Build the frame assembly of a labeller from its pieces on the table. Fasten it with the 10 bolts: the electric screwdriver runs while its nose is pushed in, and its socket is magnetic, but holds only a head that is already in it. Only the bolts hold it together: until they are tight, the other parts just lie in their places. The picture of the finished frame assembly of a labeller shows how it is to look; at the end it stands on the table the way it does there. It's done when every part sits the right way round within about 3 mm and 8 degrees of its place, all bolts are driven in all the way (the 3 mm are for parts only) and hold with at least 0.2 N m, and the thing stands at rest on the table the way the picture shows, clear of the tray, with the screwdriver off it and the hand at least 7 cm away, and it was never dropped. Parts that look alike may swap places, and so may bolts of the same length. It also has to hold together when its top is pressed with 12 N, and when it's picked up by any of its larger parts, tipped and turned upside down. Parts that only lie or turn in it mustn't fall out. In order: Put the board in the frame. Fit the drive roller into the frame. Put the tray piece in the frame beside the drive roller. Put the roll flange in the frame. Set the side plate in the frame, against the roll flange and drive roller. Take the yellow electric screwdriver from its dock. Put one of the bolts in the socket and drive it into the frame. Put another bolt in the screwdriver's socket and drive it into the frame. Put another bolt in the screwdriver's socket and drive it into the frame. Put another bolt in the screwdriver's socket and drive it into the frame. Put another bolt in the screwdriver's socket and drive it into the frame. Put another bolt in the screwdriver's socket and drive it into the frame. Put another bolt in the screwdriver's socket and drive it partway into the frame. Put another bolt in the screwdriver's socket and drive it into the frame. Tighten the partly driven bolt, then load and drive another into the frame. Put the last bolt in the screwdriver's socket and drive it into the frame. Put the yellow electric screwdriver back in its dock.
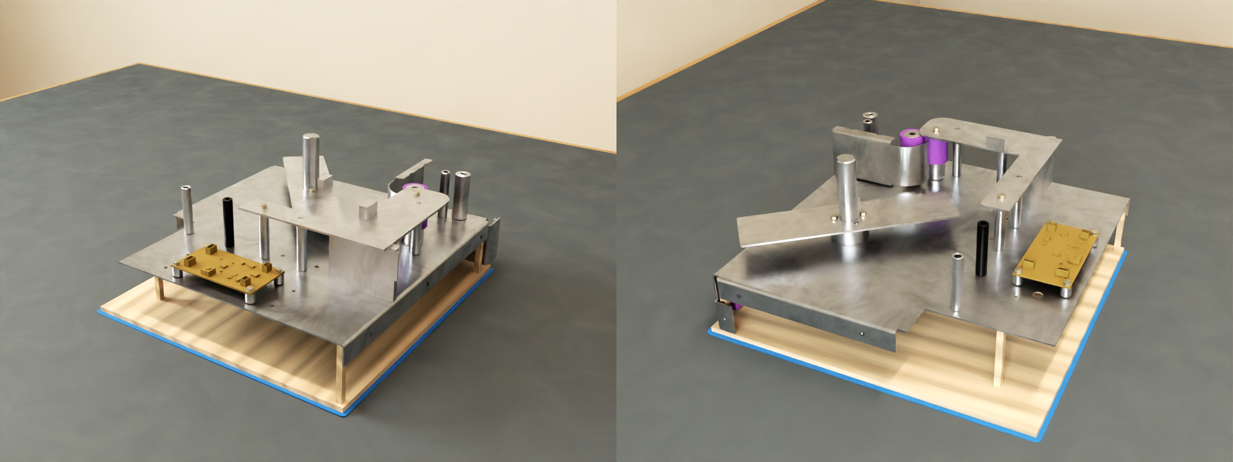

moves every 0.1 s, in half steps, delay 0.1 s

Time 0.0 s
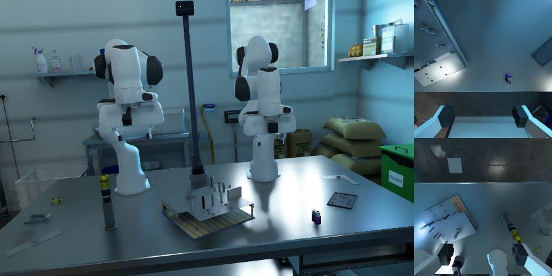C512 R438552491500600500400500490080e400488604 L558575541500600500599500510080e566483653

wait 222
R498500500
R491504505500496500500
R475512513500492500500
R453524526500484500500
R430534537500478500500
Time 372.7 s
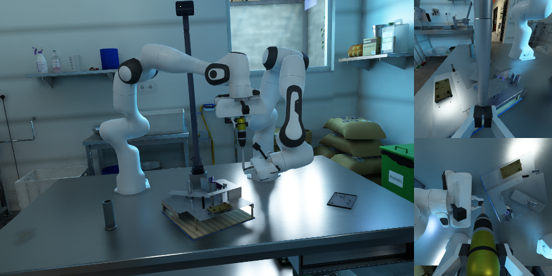C512 R532558557501600498400501490034e423493606 L533606556402519498498500600003e594493618

R500512500 L498496500499500524500
R502514500 L496494499501500522500
R502512500 L498496500500500516500
R502514500502500498490 L498496500499500510500
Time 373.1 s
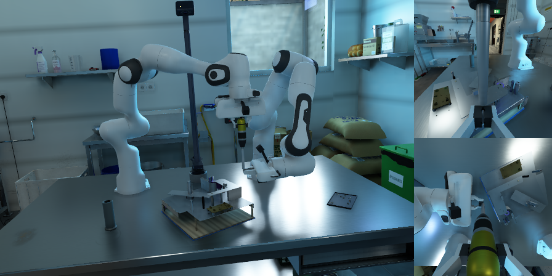C512 R533559557500600498400500490034e423493606 L533606556400503498498500600003e604500613

R502510500502500498490
R502506500502500498490
R502504502500500498490 L500496500500500502500
R500502502
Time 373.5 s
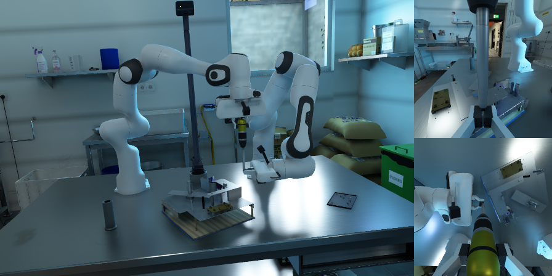C512 R533559557501600498401501490034e424494606 L533606556400500498498501600003e606502612

R500502498
R500502498
hold
hold
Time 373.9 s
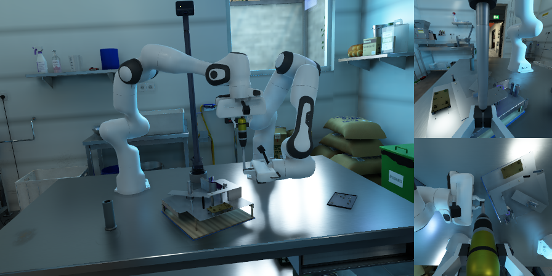C512 R533559557501600498401501490035e424494606 L533606556400500498498500600002e607502612

hold
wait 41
R498502500 L498498500
hold
R498500498 L498500500500500500515
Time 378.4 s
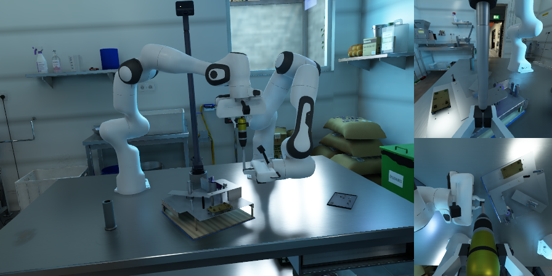C512 R533558557501600498401501490035e423493606 L533606556400500498498500600002e607502612

L500500500500500500509
hold
R500498502500500500500 L500500500500500500497
L500500500
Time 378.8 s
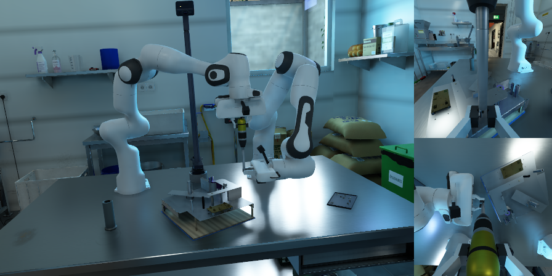C512 R533559557501600498401501490035e423493606 L533606556400500498498500600011e607502612

hold
R500496500 L500500500500500500497
R500494500
R500490498
R500482500
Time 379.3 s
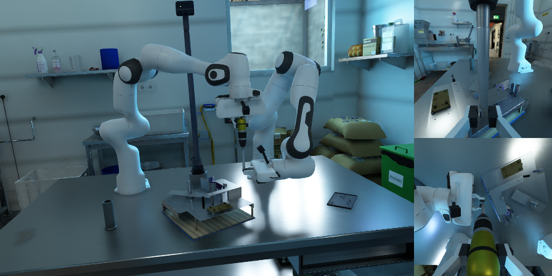C512 R533559557501600499401501490035e423493606 L533606556400500498498500600011e607502612

R500474500
R502464500
R504462500
R502472500
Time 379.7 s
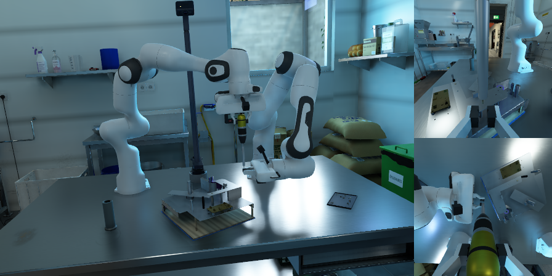C512 R533554557501600498401501490035e423493606 L533606556400500498498500600011e607502612

R500484500
hold
hold
hold
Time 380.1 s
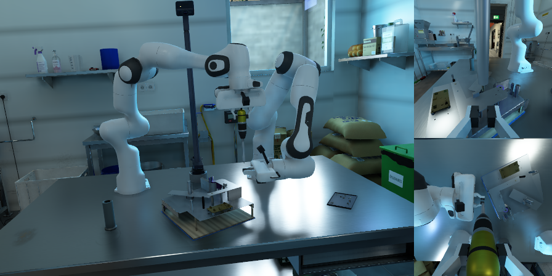C512 R533550557501600499401501490035e423493607 L533606556400500498498500600011e607502612

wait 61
L500500500500500500503
R496500502 L506500499496500497500
R489504507 L514502500487500494500
R469510514 L533506504470502486500
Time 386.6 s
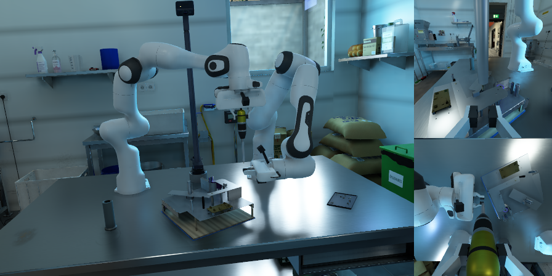C512 R533550557501600499401501490035e423493607 L533606556400501498498503600014e606502612

R448520522 L557512507449504478500
R429526527 L577518505432508470500
R415532529 L587524505425512465500
R415538529 L589524505423520463500
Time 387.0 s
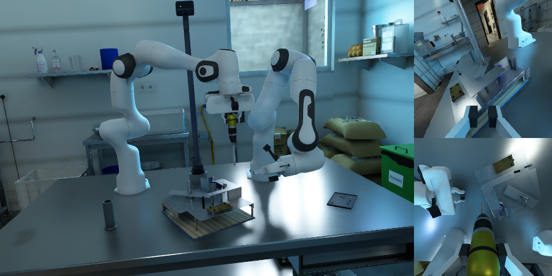C512 R521555562502600498401502490035e416488615 L546609557402518498506542591014e603497618

R427542529 L593524503423524461500
R449544524 L593524505425530461500
R468540518 L592526509427534461500
R483532510 L590526509429540462500e493490521
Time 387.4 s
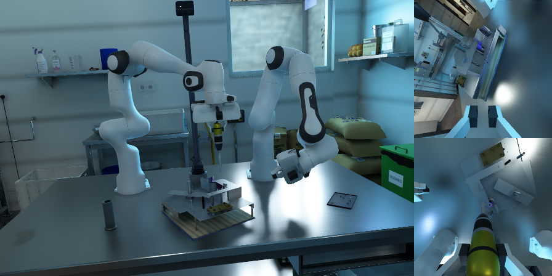C512 R507565567502600498401502490035e407484627 L566614559410543498536578551014e598492623

R495518505 L594526507433546462500
R500508500 L594526507435550462500
L591526505439552461500
R500500500 L589526503443556463500
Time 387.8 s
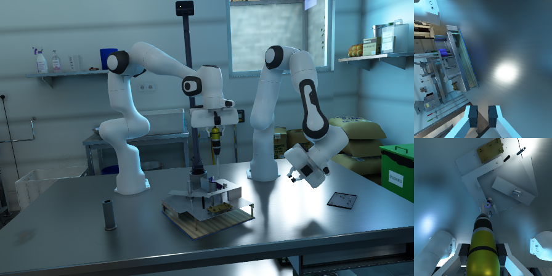C512 R506569568501600498400501490035e406484627 L585619560424565499565575492014e597490627

L591524501447562462500
L591524503451564462500
L591526503455566461500
L591526505459570463500
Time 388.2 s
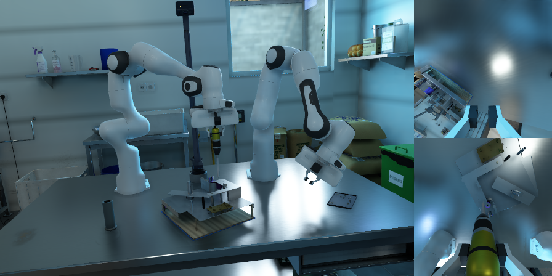C512 R506569568501600498400501490035e406484627 L605624561444583500564543437014e598490628

L593524505463574462500
L593522503469576461500
L593520501475578461500
L593520503479578462500
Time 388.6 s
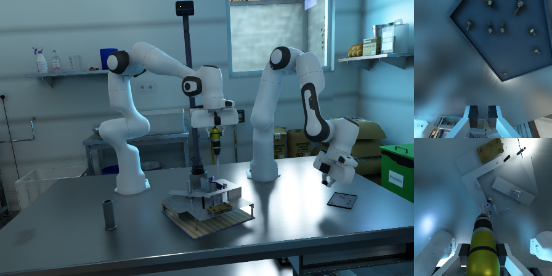C512 R506569568501600498400501490035e406484627 L624629562469595501525509404014e602492629

L595520506483578464500
L584524508490572467500
L567528506495558472500
L543528503498538480500
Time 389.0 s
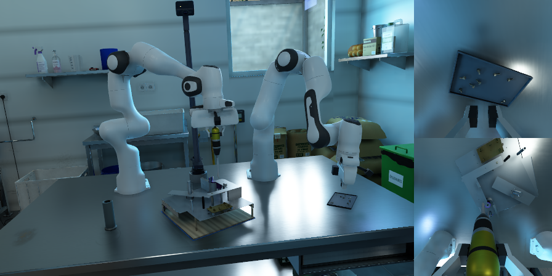C512 R506569568501600498400501490035e406484627 L643634563493600501471499404014e608495628

L522522501499518490500
L508514499500506496500
hold
L500502500500500498500
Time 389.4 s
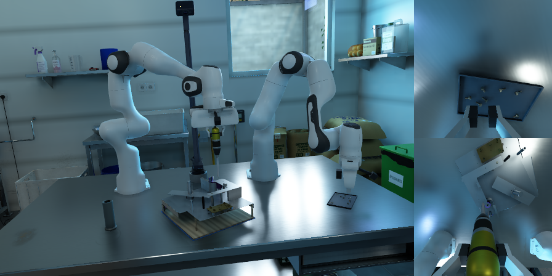C512 R506569568501600498400501490035e406484627 L648637564500600501459501409014e612498626

hold
hold
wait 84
L500502500500498500497
R500500500 L500508500500492500509
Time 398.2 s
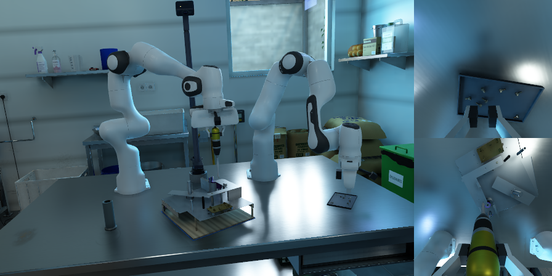C512 R506569568501600498400501490035e406484627 L648638564500600501459501409014e612498625

R500502498 L500518500500486500500
R500506498 L500526500500482500500
R500508498 L500526500500482500500
R500508500 L498518500500488500500
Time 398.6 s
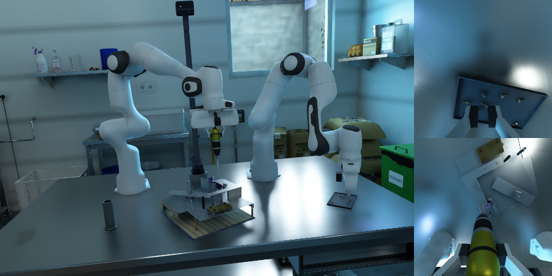C512 R506570568501600498400501490035e406484627 L648641564500600501467501406013e613500623

R502506500 L498512500
R502504500 L500512500
R500504500 L500514500500500500503
R498502500 L500510500
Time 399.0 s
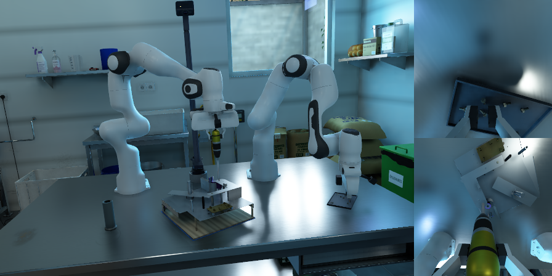C512 R506572568501600498400501490035e407484626 L648644564500600501473501404013e615502621

R498504500 L502506498500500500497
hold
hold
hold
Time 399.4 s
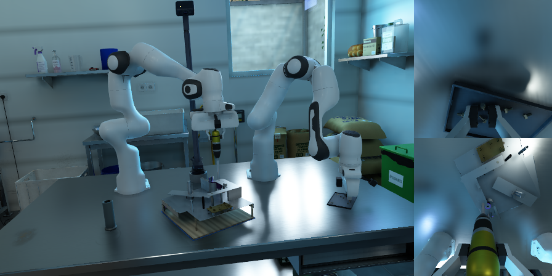C512 R506572568501600498401501490035e407484626 L648646564500600501473501404013e616503620

L500500502500500500497
hold
L500500500500500500497
hold
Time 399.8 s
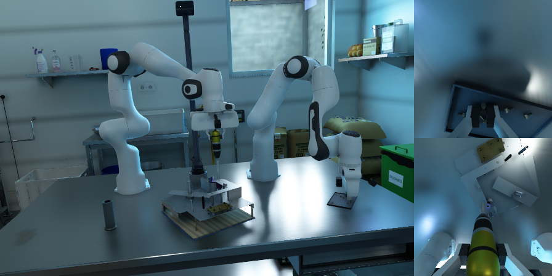C512 R506572568501600498400501490035e407484626 L648646564500600501473501404009e616503620

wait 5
L500498500
L502498500
L506498499
L508498499
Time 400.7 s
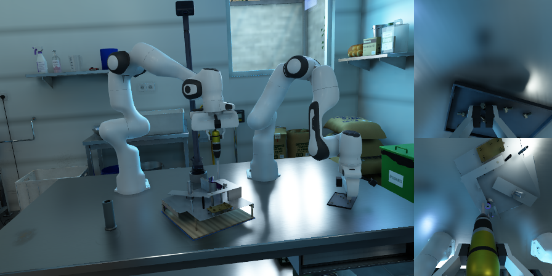C512 R506572568501600498400501490035e407484626 L648646564500600501473501404006e616503620

L508498499
L506500499
L502502500
L500504500
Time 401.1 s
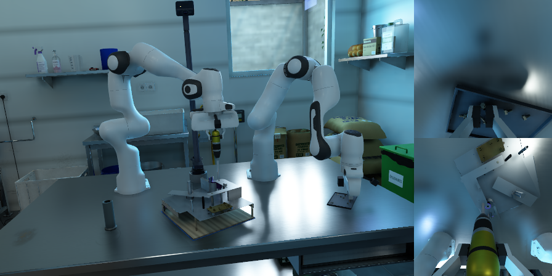C512 R506572568501600498400501490035e407484626 L650645563500600501473501404006e616503621

hold
L500502500500500500505
hold
hold
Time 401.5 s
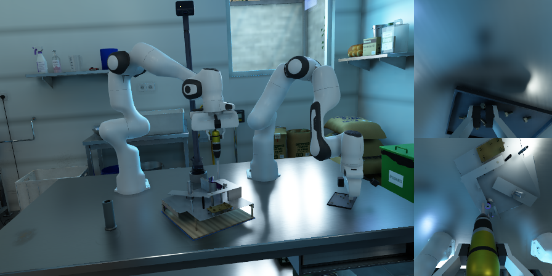C512 R506572568501600498400501490035e407484626 L650646563500600501473501404006e617504620

hold
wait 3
L500498500
L498496500
L496496499
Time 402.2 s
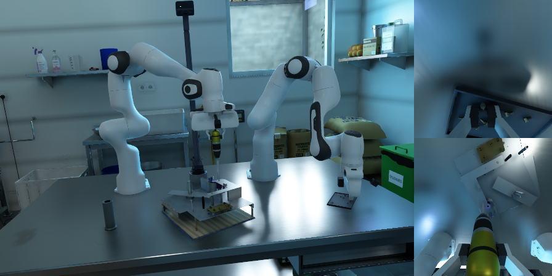C512 R506572568501600498400501490035e407484626 L650646563500600501473501404011e617504620

L494496501
L492498501
hold
L498500500
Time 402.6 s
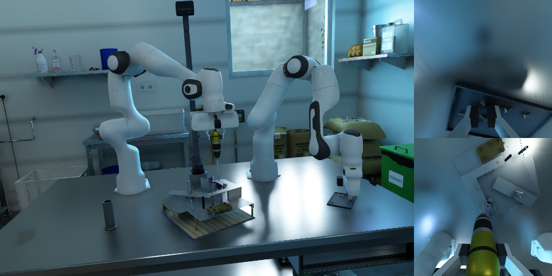C512 R506572568501600498400501490035e407484626 L648645564500600501473501404011e616503621

hold
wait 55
L500500500500498500500
L500500500500494500500
L500502500500492500500
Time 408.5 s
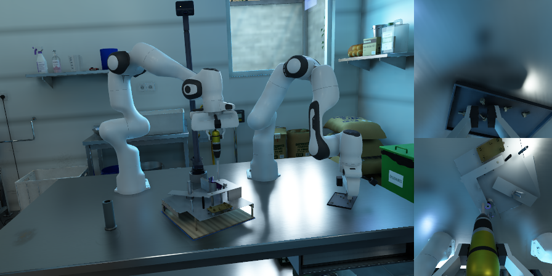C512 R506572568501600498400501490035e407484626 L648645564500600501473501404011e616503621

L500502500500490500500
L500504498500490500500
hold
hold
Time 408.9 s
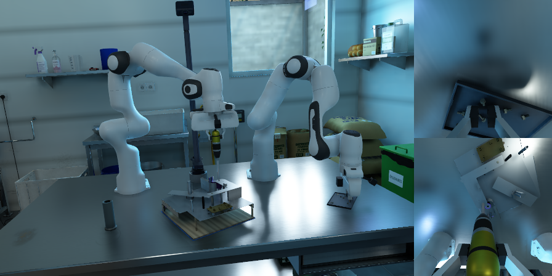C512 R506572568501600498400501490035e407484626 L648646563500600501480501402011e615503620

hold
hold
L500502500
hold
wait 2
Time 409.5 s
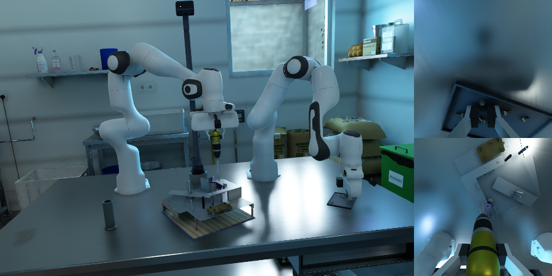C512 R506572568501600498400501490035e407484626 L648646563500600501480501402011e616503620

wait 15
L500500498
L500500498500500500497
L500500500500500500509
hold
L500500500500500500497
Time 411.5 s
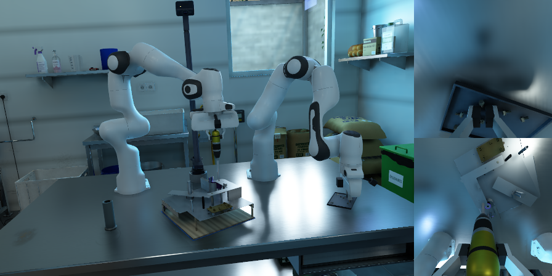C512 R506572568501600498400501490035e407484626 L648646563500600501480501402010e616504619

L500500500500500500497
hold
hold
L500500500500500500497
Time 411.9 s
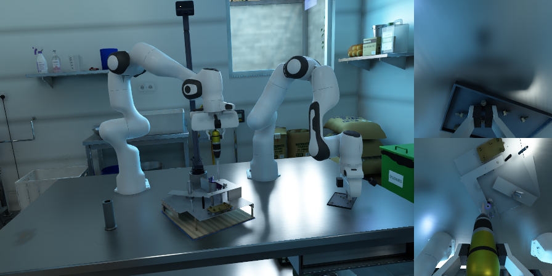C512 R506572568501600498400501490035e407484626 L648646563500600501480501402004e616504620

hold
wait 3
L500500500500500500509
hold
hold
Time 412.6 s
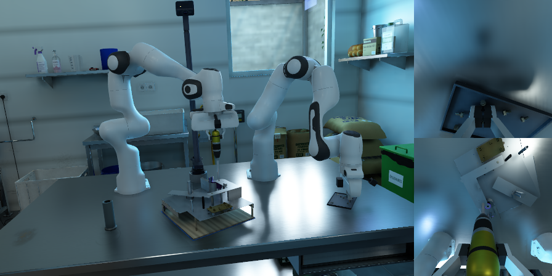C512 R506572568501600498400501490035e407484626 L648646563500600501480501402002e616504620

hold
hold
L500500500500500500509
hold
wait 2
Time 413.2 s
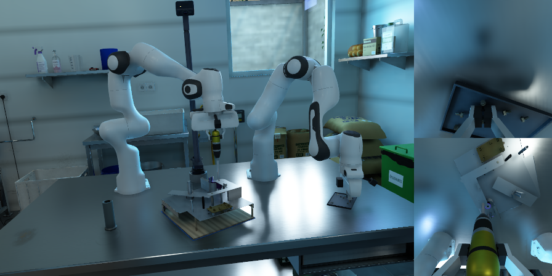C512 R506572568501600498400501490035e407484626 L648646563500600501480501402003e616504620

hold
hold
hold
hold
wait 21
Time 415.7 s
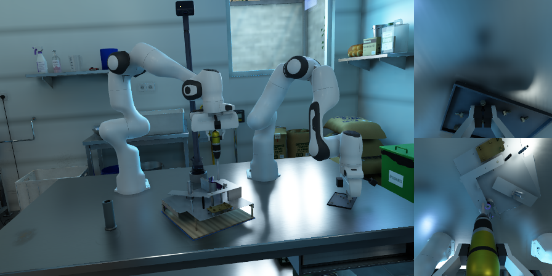C512 R506573568501600498400501490035e407484626 L648646563500600501480501402003e616504620

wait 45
R500496500
R500494500
R500490500
R500490500
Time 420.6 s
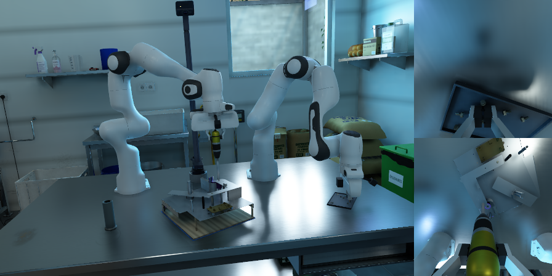C512 R506572568501600498400501490035e407484626 L648646563500600501480501402003e616504620

R500490500
R500494498
hold
R500502498
